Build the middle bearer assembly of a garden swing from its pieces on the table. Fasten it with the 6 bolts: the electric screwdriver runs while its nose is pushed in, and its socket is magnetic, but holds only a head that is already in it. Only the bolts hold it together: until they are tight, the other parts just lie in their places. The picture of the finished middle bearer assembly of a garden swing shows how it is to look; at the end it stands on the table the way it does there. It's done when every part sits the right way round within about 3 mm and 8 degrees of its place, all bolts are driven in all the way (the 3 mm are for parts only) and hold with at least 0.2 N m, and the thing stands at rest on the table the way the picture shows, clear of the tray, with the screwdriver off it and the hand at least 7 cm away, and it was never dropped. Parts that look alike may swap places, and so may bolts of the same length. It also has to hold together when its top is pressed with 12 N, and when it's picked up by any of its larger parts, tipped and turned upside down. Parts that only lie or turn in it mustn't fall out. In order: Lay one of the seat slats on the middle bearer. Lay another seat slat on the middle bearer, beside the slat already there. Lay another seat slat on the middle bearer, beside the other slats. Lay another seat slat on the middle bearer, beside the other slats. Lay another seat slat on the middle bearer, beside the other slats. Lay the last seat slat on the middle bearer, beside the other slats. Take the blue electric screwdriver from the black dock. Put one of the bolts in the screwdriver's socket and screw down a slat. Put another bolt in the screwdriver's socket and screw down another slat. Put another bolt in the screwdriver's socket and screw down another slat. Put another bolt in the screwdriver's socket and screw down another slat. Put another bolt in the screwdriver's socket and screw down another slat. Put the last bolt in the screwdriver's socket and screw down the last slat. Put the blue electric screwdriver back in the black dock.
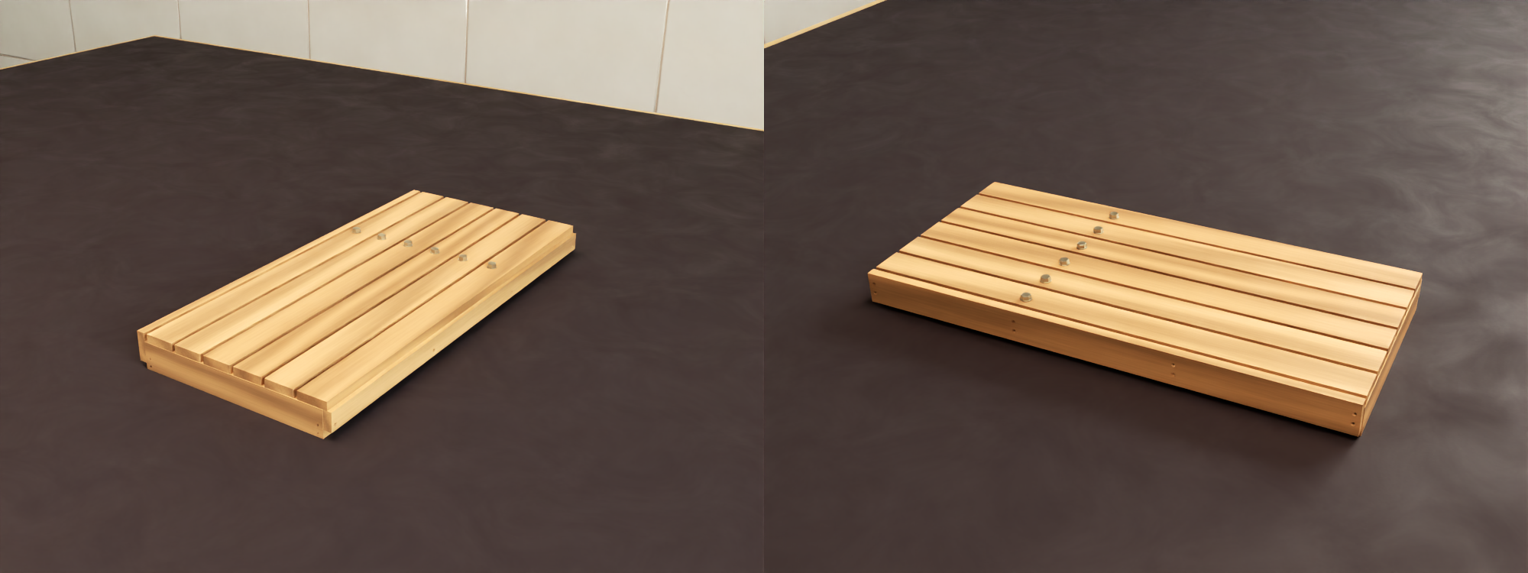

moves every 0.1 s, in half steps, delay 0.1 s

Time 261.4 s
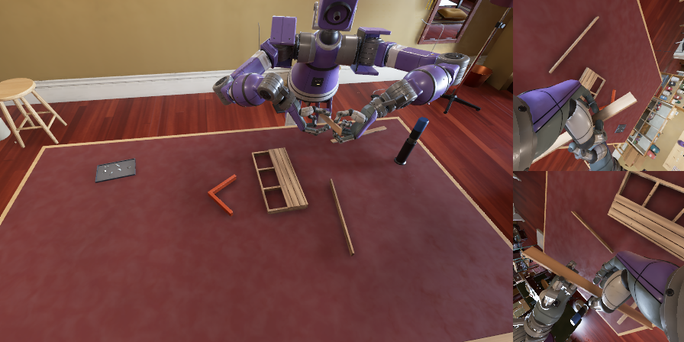C547 R560633435600500499500593462028t515525624i523568626m506568625r490540566e470643498 L560627419400498505504407537007t518468607i519438607m506455562r490457556e668605473

hold
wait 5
Rt500501500i500499500
Rt500505500i500495500m500495500
Rm500490500
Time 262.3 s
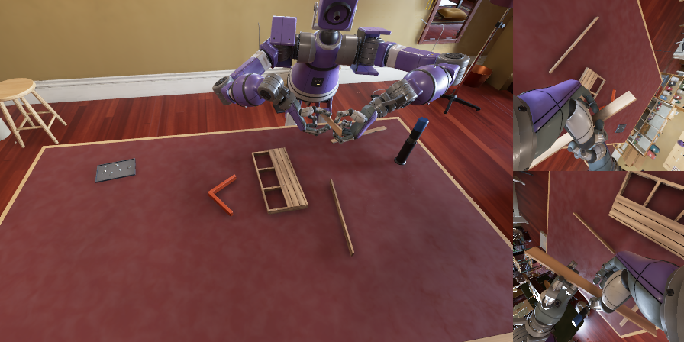C547 R560633435600499498500592462027t515525624i523568626m506568625r490540566e470643498 L560627419400498505504407537007t518469607i519438607m506455562r490457556e668605473

Rt500504500i500494500m500496500
Rt500499500i500494500m500495500
Rt500504499i500499499m500499499
Rt501509498i500498499m500497499r500500498
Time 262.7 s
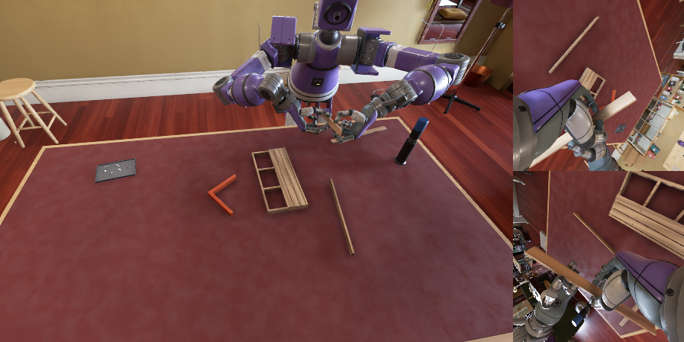C547 R560633435600499498500592462019t515528625i524561626m506562625r490540566e470643498 L560627419400498505504407537007t518469607i519438607m506455562r490457556e668605473

Rt501512497i499498498m500498498r500500497
Rt501510498r500500497
Rt501510498i499495499m500495498r500500497
Rt501509498r500500497 Li500509495
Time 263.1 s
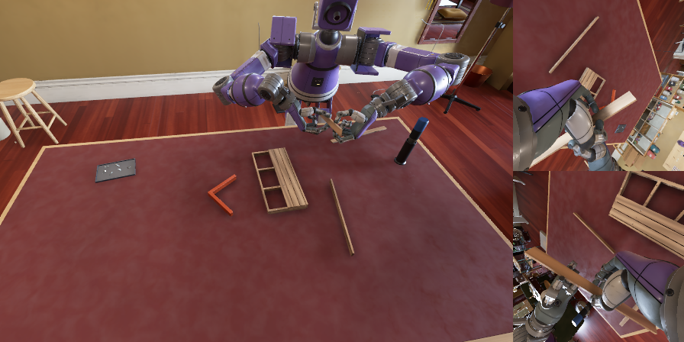C547 R560633435600499498500592462017t515530624i523562625m506562625r490540563e470643498 L560627419400498505504407537007t518469607i519438607m506455562r490457556e668605473

Rr500500497
Rr500500497
Rr500501497
Rt501511497 Lt502491495i502508496
